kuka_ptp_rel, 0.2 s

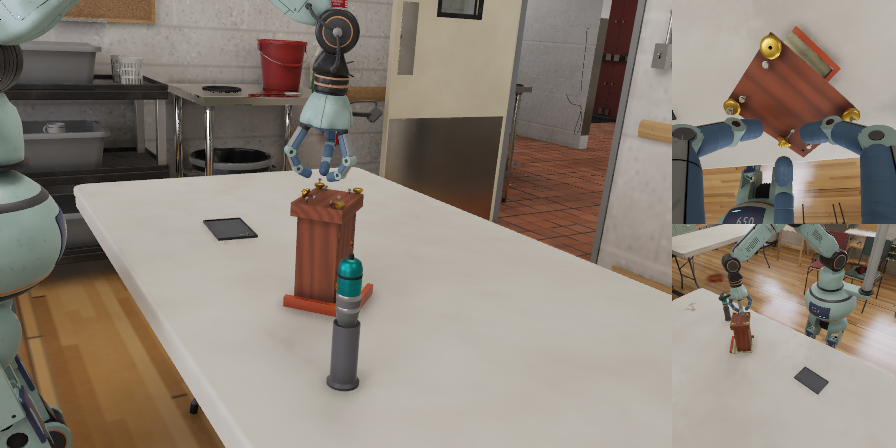R joints 26 39 84 6 57 102, 511 -236 234, -3 8 -100, -66 -75 -4, 37, tips 0 -30 139, 21 12 135, -21 12 135. Torso joints 321. Base. Camera -50 -1214 494, 50 81 -29, 86 -51 6

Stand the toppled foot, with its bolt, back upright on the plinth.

PTP_REL {A1 0.41, A2 0.01, A3 0.22, A4 0.84, A5 0.60, A6 -8.42}
GRIP(51.3)
SET_thumb({thumb_x 0.0, thumb_y 3.0, thumb_z -2.5})
SET_index({index_x -2.4, index_y -1.8, index_z -3.6})
SET_middle({middle_x 2.3, middle_y -0.8, middle_z -3.6})
